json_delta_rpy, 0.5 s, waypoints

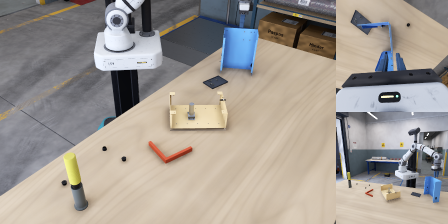R 35 649 267, 0 0 -100, -97 24 0, 22. Base. Camera 1716 122 978, -80 6 -60, 8 100 0

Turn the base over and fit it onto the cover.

{"arm": {"position": {"x": 2.2, "y": 0.8, "z": -35.7}}}
